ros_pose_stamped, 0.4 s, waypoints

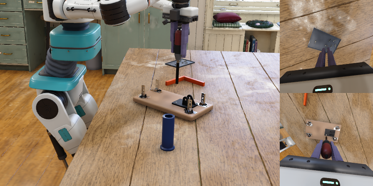R 499 -231 248, 1 1 -100, 82 -57 0, 33. L 533 403 56, 14 18 -97, 13 97 20, 9. Base. Camera 485 -1640 619, -9 93 -36, 100 10 1
right_pose: {position: {x: 0.4985, y: -0.2314, z: 0.2478}, orientation: {x: -0.887, y: -0.461, z: -0.008, w: 0.004}}
right_gripper: {position: 0.0327}
left_pose: {position: {x: 0.5326, y: 0.4032, z: 0.0562}, orientation: {x: 0.073, y: 0.990, z: 0.097, w: 0.066}}
left_gripper: {position: 0.0094}
base: {forward: 0.0000, left: 0.0000, turn_left: 0.000}

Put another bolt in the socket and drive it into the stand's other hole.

right_pose: {position: {x: 0.4983, y: -0.2313, z: 0.2481}, orientation: {x: -0.887, y: -0.461, z: -0.008, w: 0.004}}
right_gripper: {position: 0.0000}
left_pose: {position: {x: 0.5265, y: 0.3914, z: 0.0601}, orientation: {x: -0.273, y: 0.958, z: 0.050, w: 0.069}}
left_gripper: {position: 0.0097}
base: {forward: -0.0005, left: 0.0000, turn_left: 0.000}
